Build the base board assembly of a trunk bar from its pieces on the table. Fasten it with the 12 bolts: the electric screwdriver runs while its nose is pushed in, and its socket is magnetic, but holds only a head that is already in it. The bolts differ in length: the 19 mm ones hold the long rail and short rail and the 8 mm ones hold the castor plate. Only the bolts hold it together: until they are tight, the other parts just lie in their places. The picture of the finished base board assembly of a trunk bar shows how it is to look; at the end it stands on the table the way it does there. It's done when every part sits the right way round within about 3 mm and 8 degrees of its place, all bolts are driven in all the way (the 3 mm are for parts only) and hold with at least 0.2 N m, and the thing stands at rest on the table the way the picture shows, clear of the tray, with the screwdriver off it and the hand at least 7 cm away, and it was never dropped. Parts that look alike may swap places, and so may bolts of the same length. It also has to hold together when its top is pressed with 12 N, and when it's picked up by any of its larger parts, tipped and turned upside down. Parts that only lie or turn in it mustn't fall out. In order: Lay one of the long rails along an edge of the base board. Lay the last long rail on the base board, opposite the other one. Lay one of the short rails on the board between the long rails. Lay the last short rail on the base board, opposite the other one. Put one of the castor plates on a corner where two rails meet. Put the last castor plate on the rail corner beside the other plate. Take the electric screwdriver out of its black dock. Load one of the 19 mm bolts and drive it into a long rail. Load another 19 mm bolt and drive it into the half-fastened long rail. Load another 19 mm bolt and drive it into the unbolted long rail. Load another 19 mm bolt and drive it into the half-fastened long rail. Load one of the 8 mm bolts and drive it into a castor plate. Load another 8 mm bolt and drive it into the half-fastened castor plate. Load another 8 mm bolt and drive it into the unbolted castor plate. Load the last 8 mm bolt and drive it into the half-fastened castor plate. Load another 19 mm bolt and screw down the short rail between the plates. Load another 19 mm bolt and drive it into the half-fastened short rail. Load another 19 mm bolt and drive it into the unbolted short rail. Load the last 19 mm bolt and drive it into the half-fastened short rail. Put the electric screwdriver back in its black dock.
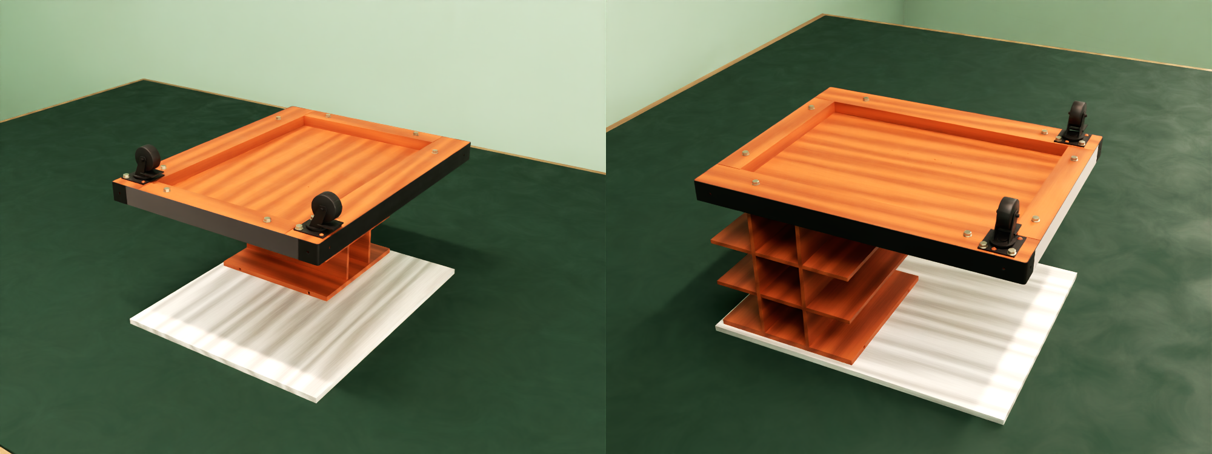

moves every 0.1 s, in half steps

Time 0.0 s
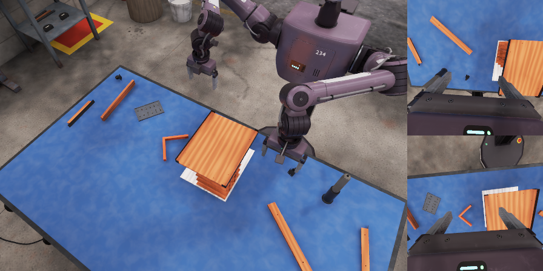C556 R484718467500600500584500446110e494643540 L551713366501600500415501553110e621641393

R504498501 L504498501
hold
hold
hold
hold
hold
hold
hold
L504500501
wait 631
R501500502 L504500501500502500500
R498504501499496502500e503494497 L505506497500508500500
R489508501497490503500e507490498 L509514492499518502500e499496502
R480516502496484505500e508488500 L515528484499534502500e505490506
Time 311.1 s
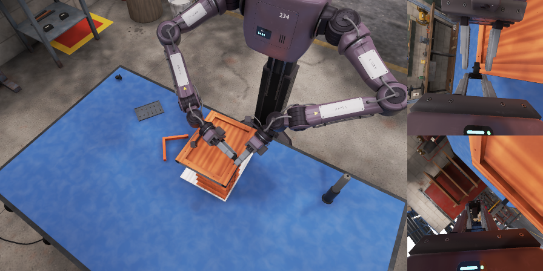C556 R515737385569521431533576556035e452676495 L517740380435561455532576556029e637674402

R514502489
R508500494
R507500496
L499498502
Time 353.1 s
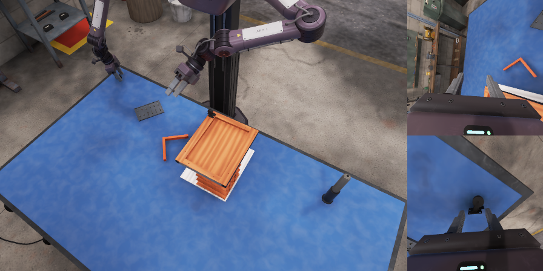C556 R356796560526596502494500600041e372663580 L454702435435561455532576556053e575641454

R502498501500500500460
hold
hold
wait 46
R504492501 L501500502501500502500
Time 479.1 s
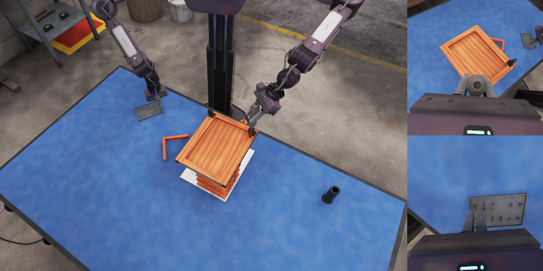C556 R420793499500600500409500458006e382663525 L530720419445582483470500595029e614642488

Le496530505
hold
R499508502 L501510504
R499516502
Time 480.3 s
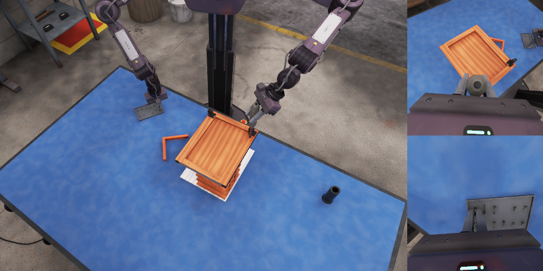C556 R420799499500600500409500458006e385666524 L530721420445581483470500595029e614646489

L499510504
hold
hold
hold
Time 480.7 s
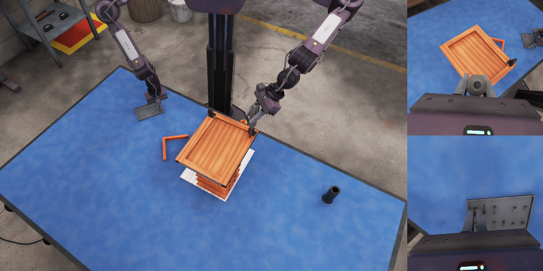C556 R420799499500600500409500458006e385666524 L530721419445581483470500595029e614646489

hold
hold
hold
hold
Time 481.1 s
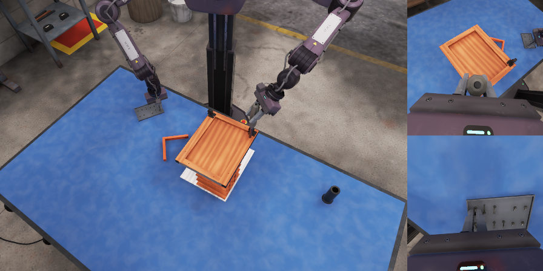C556 R420799499500600500409500458006e385666524 L530721419445581483470500595029e614646489

L499510504
hold
hold
R502502501500500500497
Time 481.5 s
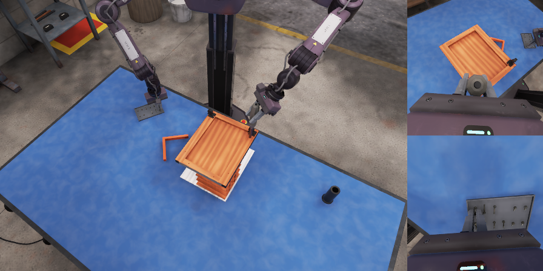C556 R420799499500600500409500458006e385666524 L530721419445581483470500595029e614646488

hold
hold
R500502500500500500507
R499502502500500500497
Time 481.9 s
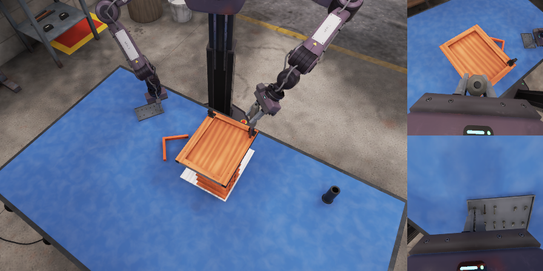C556 R420799499500600500409500458002e385667524 L530721419445581483470500595029e614646488

hold
hold
R499502502500500500507 L499510504
R499500502
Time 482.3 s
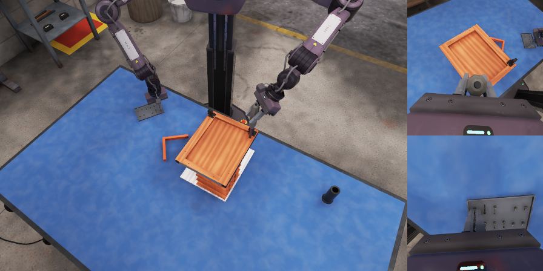C556 R420799499500600500409500458002e385666524 L530721419445581483470500595029e614646488

R499496502
R500490500
R498482499
R498476499
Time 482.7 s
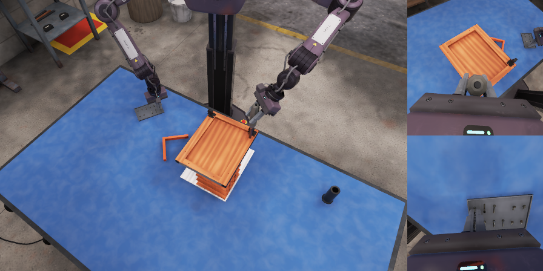C556 R420797499500600500409500458002e384665525 L530722419445582483470500595029e614646488

R499474502
R500480500
hold
R502498501
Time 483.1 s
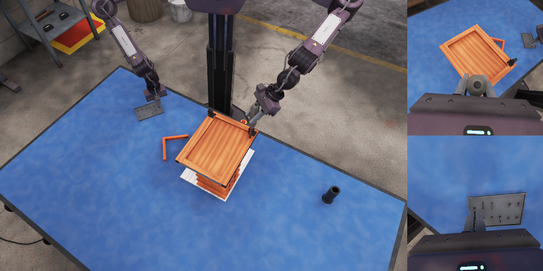C556 R420793499500600500409500459002e382663526 L530722419445582483470500595029e614646488

hold
hold
L501510504
hold
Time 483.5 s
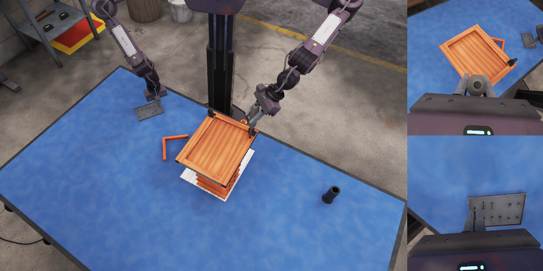C556 R420793499500600500409500459002e382663526 L530722419445581483470500595029e614646488

R499500502
L499508504
hold
L499510504
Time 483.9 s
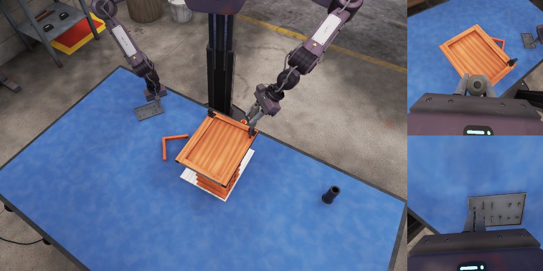C556 R420793499500600500409500458002e382663526 L530722419445581482469500595029e614646489

hold
hold
hold
hold
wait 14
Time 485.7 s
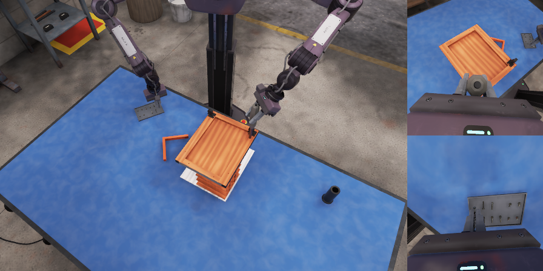C556 R420793499500600500409500458002e382663526 L530722419444581483470500595029e614646488

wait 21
L501508504
R499492502 L501498504
R500484500 L501486504
R501474498 L501466504
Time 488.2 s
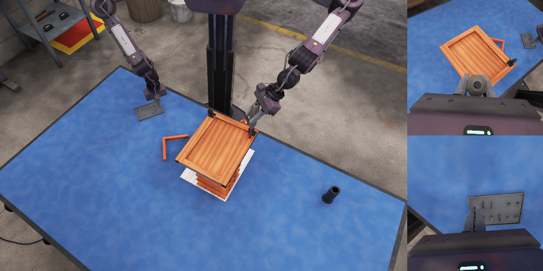C556 R420791498500600500409500458002e381662526 L530720419444581483470500595029e614646489

R502462499496500499500 L499442502
R505454491491500495500 L495430503
R511452478484500491500 L487434509
R520454460473500486500 L461444511
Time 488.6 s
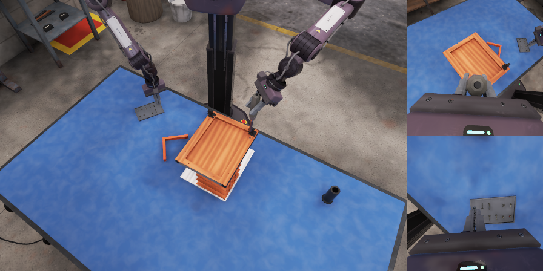C556 R422781494505599491409501458002e377656531 L528707420444581483470500595029e615642489

R529458444464498481500 L431460515502502501500
R532458435458498479500 L411470517502504501500
R531458432457498477500 L405474517502504501500e454510446
R531456432455498476500e494496519 L404478519
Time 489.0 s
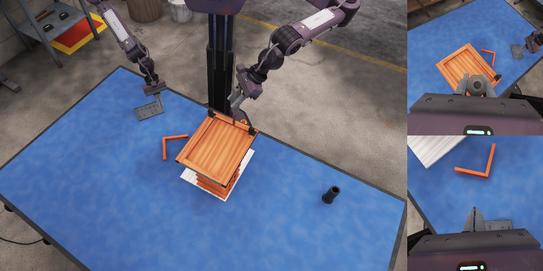C556 R429771479521590462410502457002e373653538 L509701423444581486473498596029e608644481

R533456433454498478500 L406480520501502498500
R532460435453498477500 L406484520
R534464437453498475500 L404488519
R534468435454498478500 L402490521
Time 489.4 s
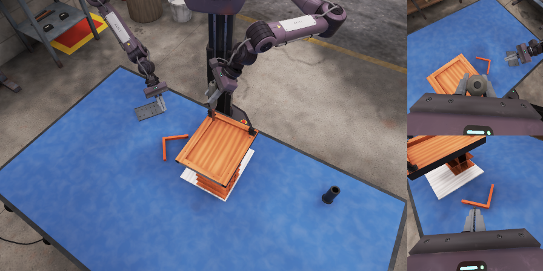C556 R436763465535567435411503455002e374656540 L487698427444582486473498596029e595647470

R534472435454500478500 L402494519
R534474437454500478500 L404500519
R533476439454498478500 L404504519
R532478441454498478500 L406510520498498501500e420508474
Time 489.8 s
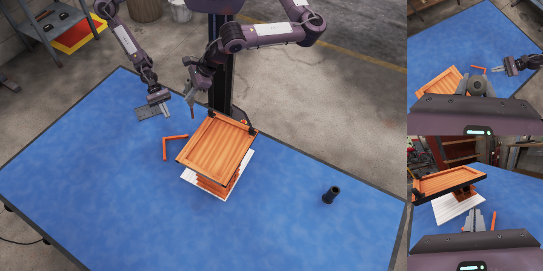C556 R442758450545535418412502453002e381668536 L465699430444582486473498596029e577650462

R531480445456500478500 L409514518498496501500
R529484452463500483500 L418516517498496501500
R525488459472500488500 L431516515
R522494467483502493500 L455522511
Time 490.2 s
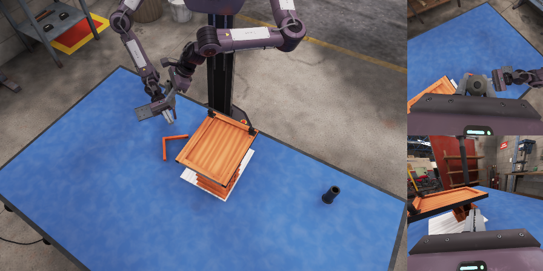C556 R448755439547508412412500452002e394682532 L448703434444581484471499596029e561652458

R521498471 L479528506498498501500
R517498478 L494528505
R510500488500500500500 L503524505
R506500495 L503514503
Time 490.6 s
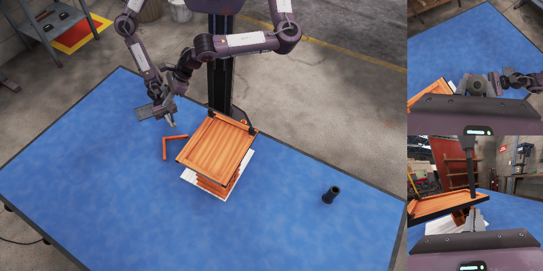C556 R450755435547506412412500453002e399685529 L446710434444581482470500595029e558655459

R503498497 L504506501
R502498499
L503498503
hold
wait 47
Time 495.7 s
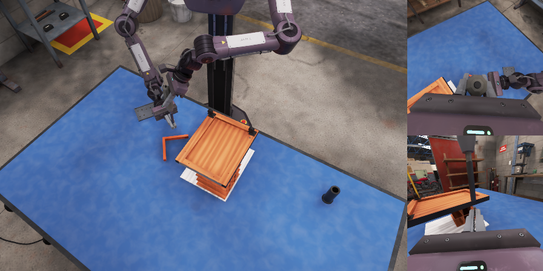C556 R451755434547507412412501453002e400686529 L446711434444581482470500595029e558656460

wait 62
L504500501
L504508501
L504514501
L504512501
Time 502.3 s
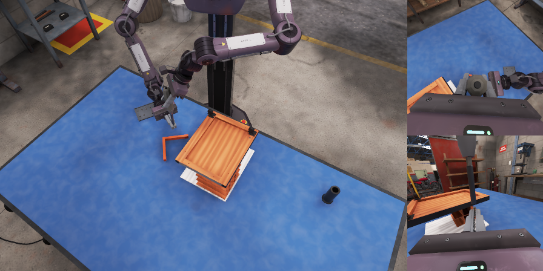C556 R451755434547507412412501453002e400686529 L446713434444581482470500595029e559657460

R501496502 L503508503
L503506503
hold
L503500503
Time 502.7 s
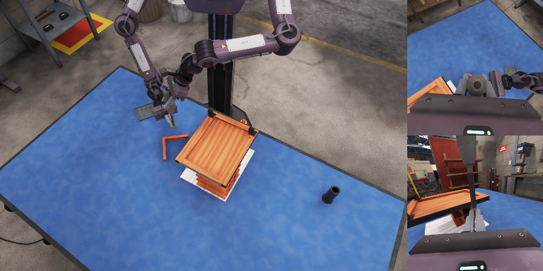C556 R450755435547507412412501453002e399685529 L446715434444581482470500595029e559658460

hold
L503500503
hold
L503500503
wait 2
L501500502
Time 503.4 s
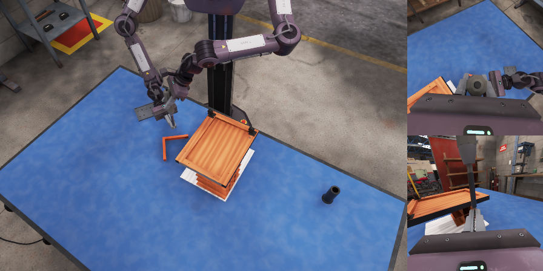C556 R450755435547507412412501453002e399685529 L446715434444581482470500595029e559658460

Le492492498
hold
L504500501
hold
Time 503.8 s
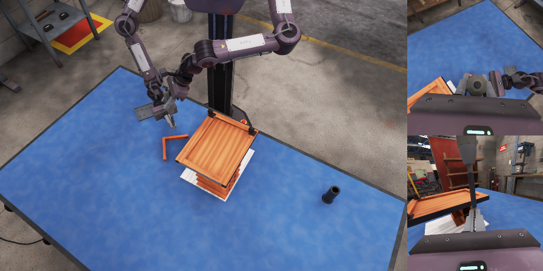C556 R450755435547507412412501453002e400685529 L446715434444581482470500595029e559657460

hold
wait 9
L503500503
L503496505
hold
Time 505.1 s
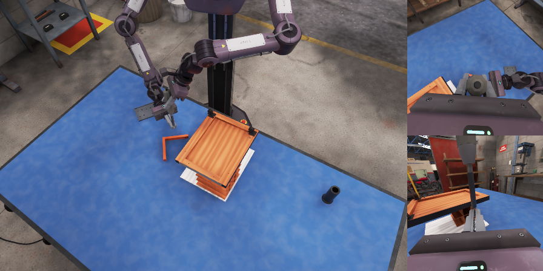C556 R450755434547507412412501453002e400685529 L446715434444581482470500595029e559657460

L501498502
L501500502
hold
L503502503
hold
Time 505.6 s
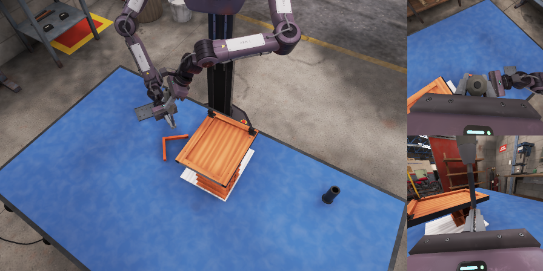C556 R450755435547507412412501453002e400685529 L446715434444581482470500595029e559657460

hold
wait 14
L501502502
L501506502
L501510502
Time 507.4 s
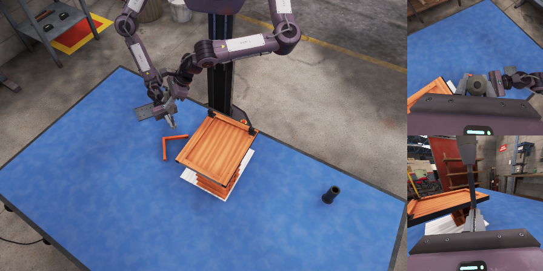C556 R450755435547507412412501453002e400685529 L446715434444581482470500595029e558657460

R504496501498500499507 L503510503
R504494501 L503510503500500500500
L504510501
L504508501
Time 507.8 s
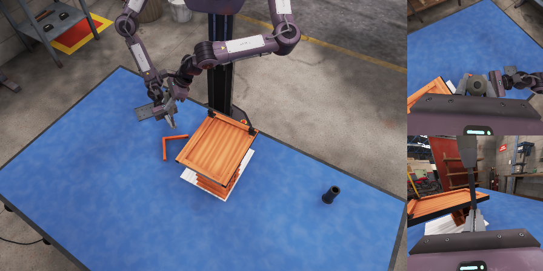C556 R450755434547507412412501453002e400685529 L446717434444581483470500595028e558658460

L503508503
hold
L503504503
hold
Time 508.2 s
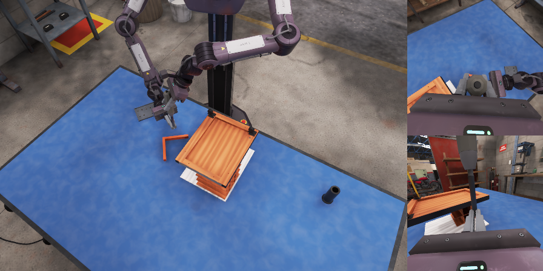C556 R451755435547507412412501453003e400685529 L446717434444581482470500595029e559658461

hold
hold
hold
hold
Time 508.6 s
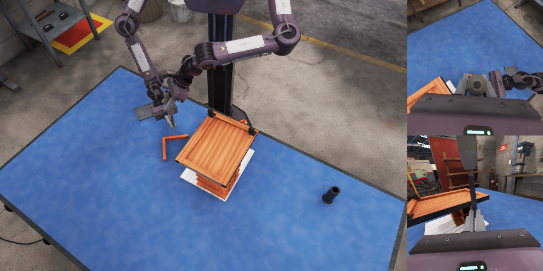C556 R451755435547507412412501453003e400685529 L446717434444581482470500595029e558658461

L504500501
L506498502
L503496503
L503496503
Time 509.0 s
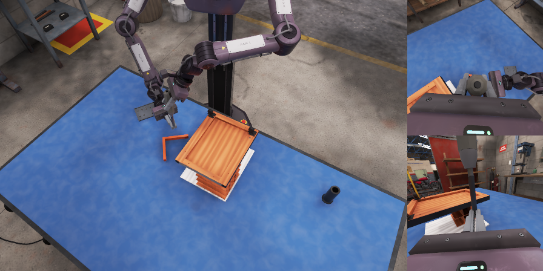C556 R451755434547507412412501453003e400685529 L446716434444581482470500595029e559658460

hold
hold
hold
hold
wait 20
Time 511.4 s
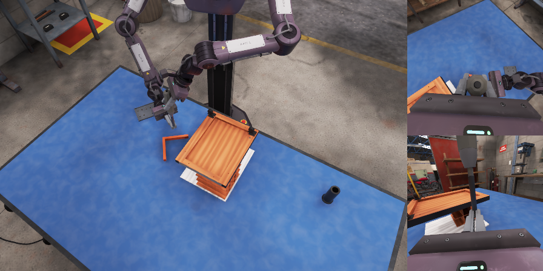C556 R451755434547507412412501453002e400686529 L446716434444581483470500595029e559658460

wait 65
R501498502500500500514
R501498502500500500507
hold
R501496502
hold
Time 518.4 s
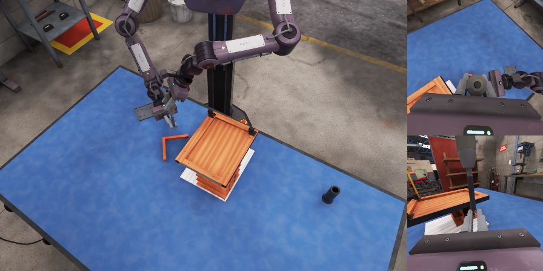C556 R450755434547507412412501453009e400685529 L446716434444581483470500595029e559658460

hold
R501496504
R498496512
R491498522501500502500
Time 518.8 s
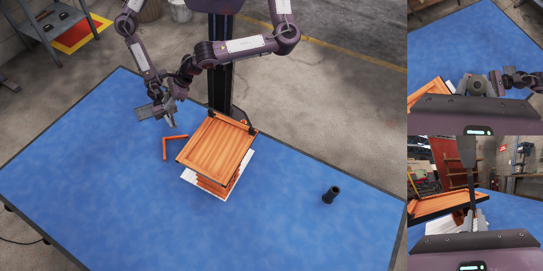C556 R450755436547507412412501453009e399685530 L446716434444581484470499595029e558658460

R478504539510502507500
R464510556522504511500
R453522565536504519500e426430515
R448532570549506525500
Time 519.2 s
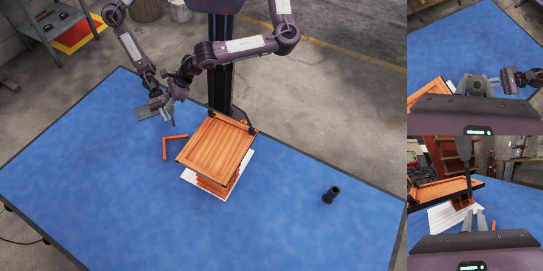C556 R441759448542531415410500456009e387675534 L446717434444581482470500595029e558658460

R446536574555506527500
R450538577555504527500 L504494501
R450538577555504525500 L508484500
R450540577555504525500 L514474494
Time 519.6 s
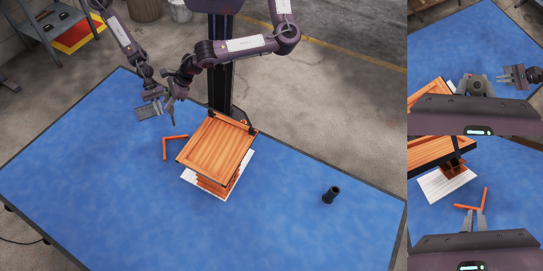C556 R429767464529570434408500460009e376659539 L446715434444581483470500595029e559658460

R452542577555504525500 L530468476500498500500
R451542579556504523500 L549468456500496500500
R450540577558502524500 L565468442500494500500
R452542575558502524500 L572470436500494500500e542474500
